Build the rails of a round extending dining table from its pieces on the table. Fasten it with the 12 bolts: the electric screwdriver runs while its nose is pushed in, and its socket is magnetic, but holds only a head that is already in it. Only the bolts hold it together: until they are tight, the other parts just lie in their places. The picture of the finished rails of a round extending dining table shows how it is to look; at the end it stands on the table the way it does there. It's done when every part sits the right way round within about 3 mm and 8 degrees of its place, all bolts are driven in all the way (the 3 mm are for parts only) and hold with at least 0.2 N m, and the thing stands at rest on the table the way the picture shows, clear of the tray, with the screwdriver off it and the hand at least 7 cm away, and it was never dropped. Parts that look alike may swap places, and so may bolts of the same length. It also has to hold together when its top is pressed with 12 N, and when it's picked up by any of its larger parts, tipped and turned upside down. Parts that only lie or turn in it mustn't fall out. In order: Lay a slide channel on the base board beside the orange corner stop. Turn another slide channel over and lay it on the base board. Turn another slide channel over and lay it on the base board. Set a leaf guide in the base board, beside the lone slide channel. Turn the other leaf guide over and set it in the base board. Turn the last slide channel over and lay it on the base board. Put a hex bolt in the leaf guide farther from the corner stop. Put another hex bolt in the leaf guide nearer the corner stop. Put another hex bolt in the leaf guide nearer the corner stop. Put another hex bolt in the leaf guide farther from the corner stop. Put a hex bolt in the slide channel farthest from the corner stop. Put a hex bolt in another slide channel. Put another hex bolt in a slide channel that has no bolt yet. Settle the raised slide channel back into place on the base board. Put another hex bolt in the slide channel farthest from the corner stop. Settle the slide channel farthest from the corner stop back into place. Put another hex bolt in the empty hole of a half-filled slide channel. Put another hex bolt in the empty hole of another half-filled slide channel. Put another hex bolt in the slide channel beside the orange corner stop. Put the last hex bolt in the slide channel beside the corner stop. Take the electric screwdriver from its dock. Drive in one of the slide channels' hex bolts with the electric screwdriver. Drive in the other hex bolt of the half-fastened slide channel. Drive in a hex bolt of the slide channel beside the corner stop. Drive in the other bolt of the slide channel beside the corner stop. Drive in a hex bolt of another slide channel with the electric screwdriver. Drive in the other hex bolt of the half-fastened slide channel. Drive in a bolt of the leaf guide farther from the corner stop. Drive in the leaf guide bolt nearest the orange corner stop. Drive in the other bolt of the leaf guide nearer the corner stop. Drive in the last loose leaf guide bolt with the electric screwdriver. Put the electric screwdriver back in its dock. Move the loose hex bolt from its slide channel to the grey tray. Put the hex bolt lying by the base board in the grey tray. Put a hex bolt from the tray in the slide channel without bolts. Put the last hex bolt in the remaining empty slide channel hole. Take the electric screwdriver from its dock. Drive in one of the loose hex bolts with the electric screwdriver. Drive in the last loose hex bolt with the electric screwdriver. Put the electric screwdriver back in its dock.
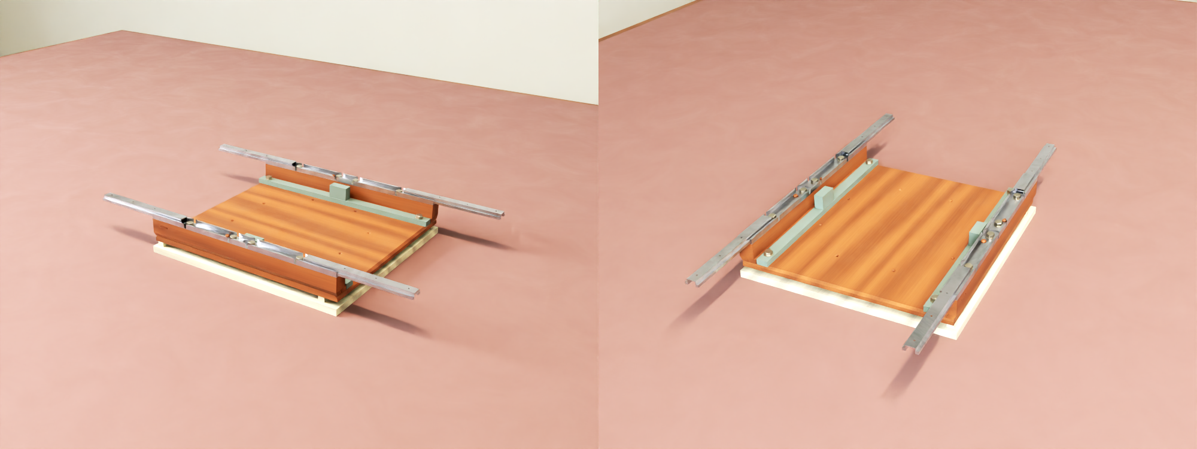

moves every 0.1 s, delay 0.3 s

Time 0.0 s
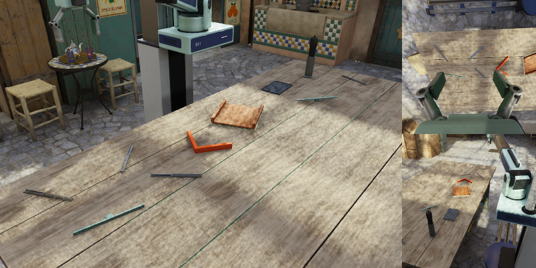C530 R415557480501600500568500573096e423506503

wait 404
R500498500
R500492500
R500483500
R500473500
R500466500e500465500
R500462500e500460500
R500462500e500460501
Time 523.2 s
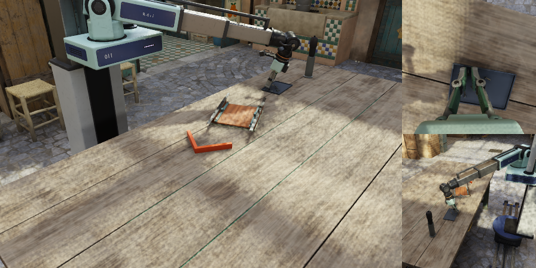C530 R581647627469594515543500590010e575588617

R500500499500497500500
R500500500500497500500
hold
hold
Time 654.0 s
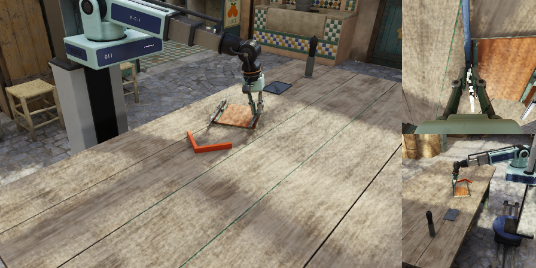C530 R553638535517598495408518535011e521577548

R500500500501499504500
R500500500501499504500
R500500500501499504500
R501500500501499504500
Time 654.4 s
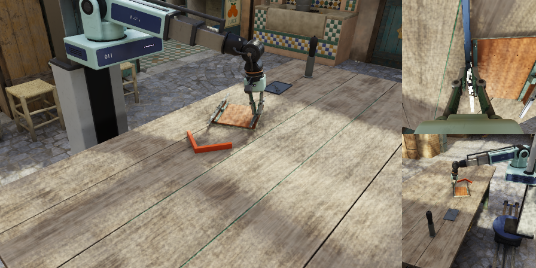C530 R553638535513599496407514534011e523577547

R501500499502500504500
R501499499502500504500
R501499500501500504500
R500500500501499504500
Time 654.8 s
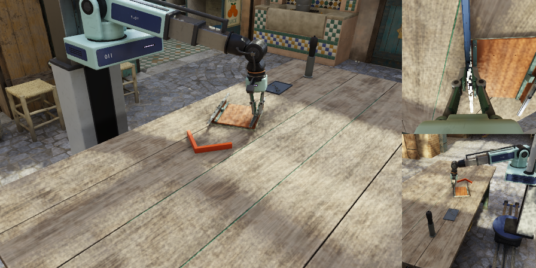C530 R553638535508600498406508533011e527577546

R500500500501499504500
R500500500501499504500
R501500500501499504500
R501500500
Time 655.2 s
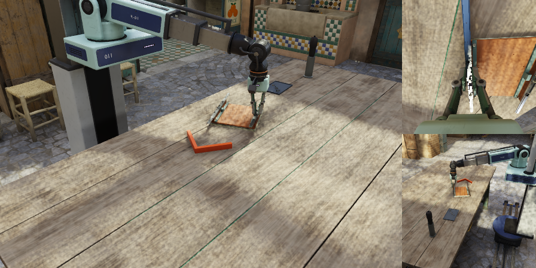C530 R554638535504600499406504533011e529577545

hold
hold
hold
hold
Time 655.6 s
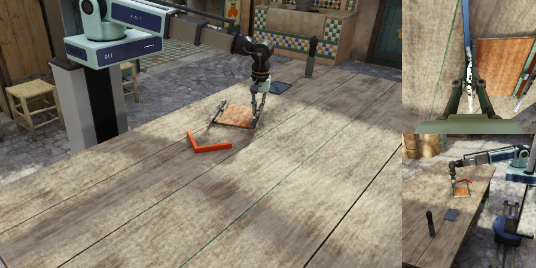C530 R554638535500600500405500532011e531577545

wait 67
R500501500
R500502500
R500502500500501499500
hold
hold
hold
hold
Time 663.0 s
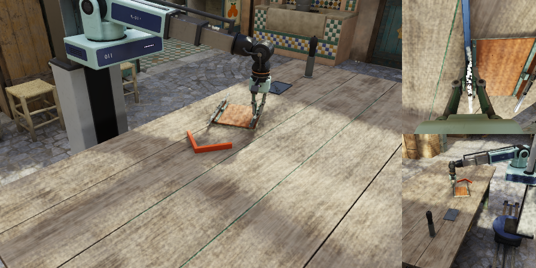C530 R554639535500600500405500532011e531577545

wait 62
R500500499
R500500498
hold
hold
hold
hold
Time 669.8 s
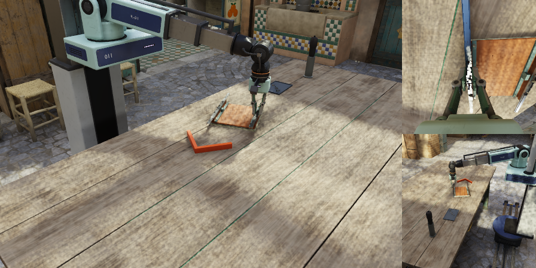C530 R554639535501600500406501533011e531577544

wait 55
R499500499
R499500498
hold
hold
hold
hold
hold
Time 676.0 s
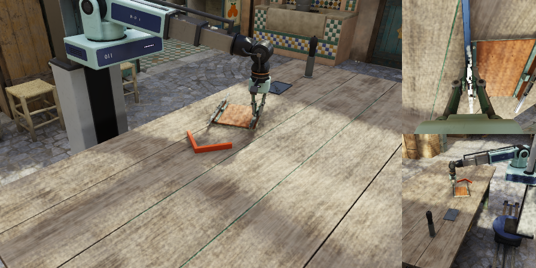C530 R554639534501600500406501533011e531577544

hold
hold
hold
hold
hold
hold
hold
hold
hold
hold
hold
hold
hold
hold
hold
hold
hold
hold
hold
hold
hold
hold
hold
hold
hold
hold
hold
hold
hold
hold
hold
hold
hold
hold
hold
hold
hold
hold
hold
hold
hold
hold
hold
hold
hold
hold
hold
hold
hold
hold
hold
hold
hold
hold
R501500501
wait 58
R499500499
hold
hold
hold
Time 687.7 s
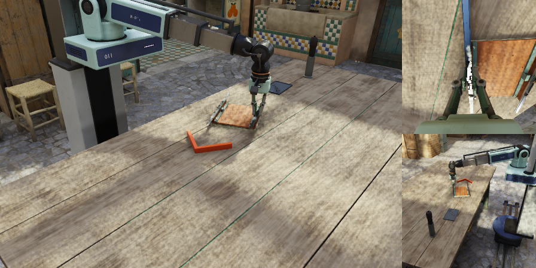C530 R554639534501600500406501533011e531577544

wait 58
R500501500
R500502500
R500503500
R500503500
R500503500
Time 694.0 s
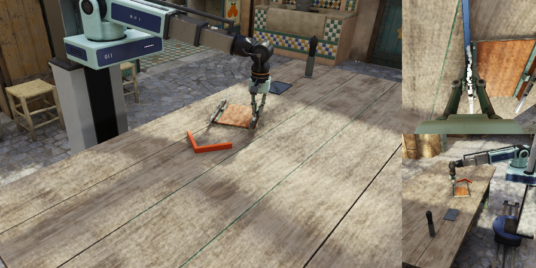C530 R554639534501600500406501533011e531577544

R500503500
hold
hold
hold
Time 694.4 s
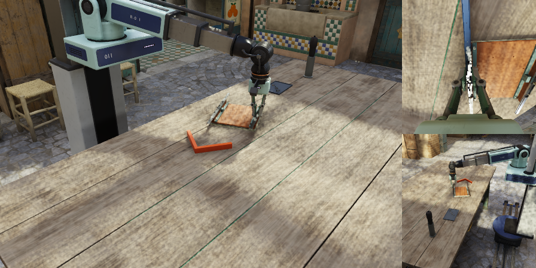C530 R554640534501600500406501533011e531578544

hold
hold
hold
hold
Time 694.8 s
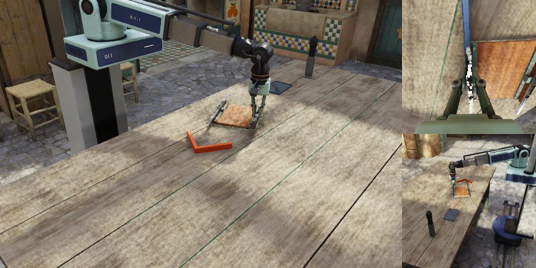C530 R554640534501600500406501533011e531578544

hold
hold
hold
hold
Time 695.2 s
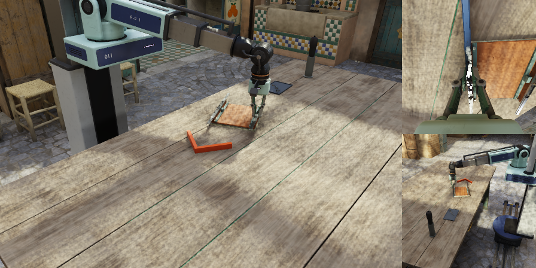C530 R554640534501600500406501533011e531578544

hold
hold
hold
hold
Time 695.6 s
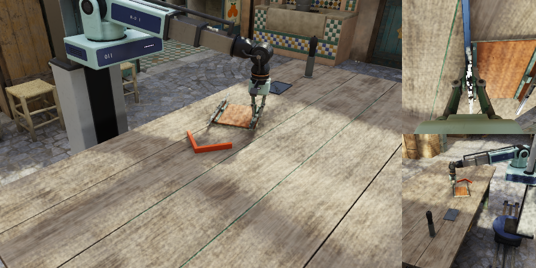C530 R554640534501600500406501533011e531578544

hold
hold
hold
hold
hold
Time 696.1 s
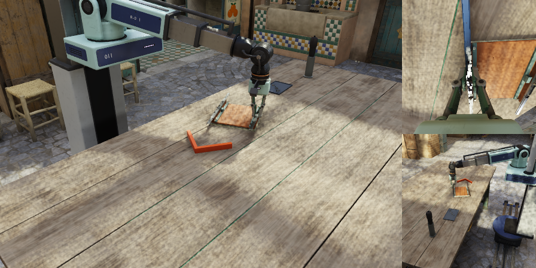C530 R554640534501600500406501533011e531578544

hold
hold
hold
hold
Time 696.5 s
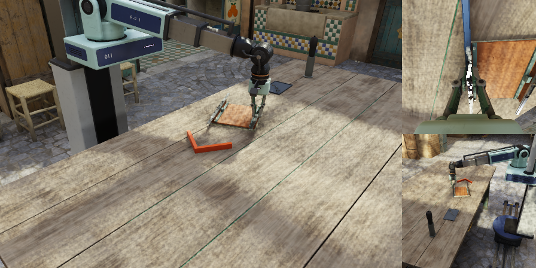C530 R554640534501600500406501533011e531578544

hold
hold
hold
hold
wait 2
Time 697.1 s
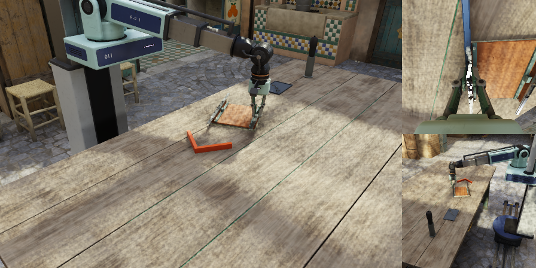C530 R554640534501600500406501533011e531578544

hold
hold
hold
hold
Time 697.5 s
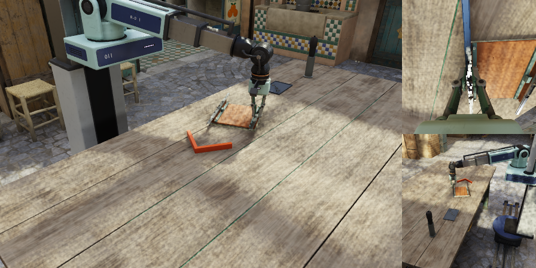C530 R554640534501600500406501533011e531578544

hold
hold
hold
hold
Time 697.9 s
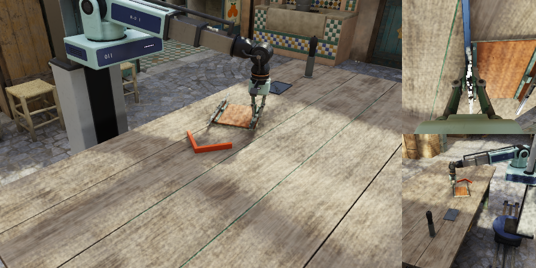C530 R554640534501600500406501533011e531578544

hold
hold
hold
hold
hold
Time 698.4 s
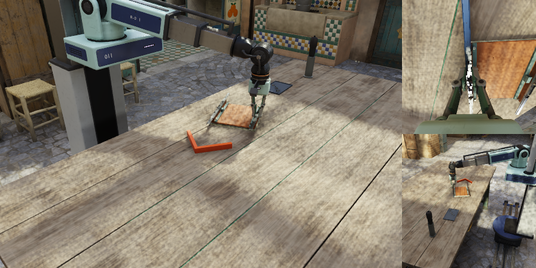C530 R554640534501600500406501533011e531578544

hold
hold
hold
hold
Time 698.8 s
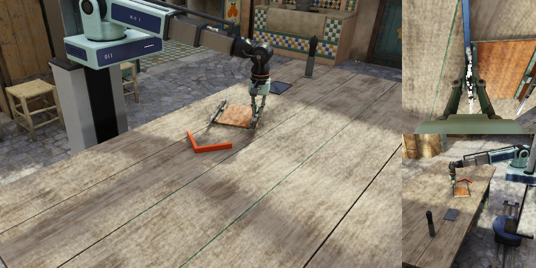C530 R554640534501600500406501533011e531578544

hold
hold
hold
hold
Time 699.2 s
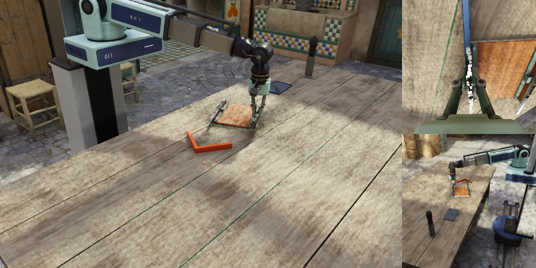C530 R554640534501600500406501533011e531578544

hold
hold
hold
hold
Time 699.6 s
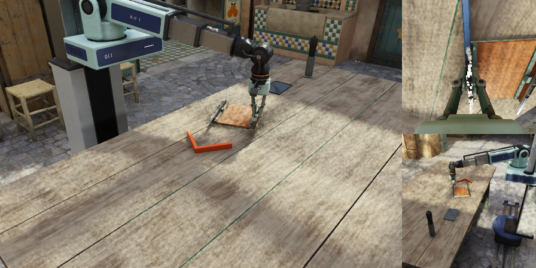C530 R554640534501600500406501533011e531578544

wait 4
R500501500
R499502500
R499503500
hold
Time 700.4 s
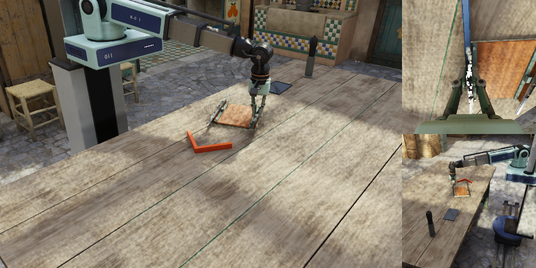C530 R554640534501600500406501533011e531578544

hold
hold
hold
hold
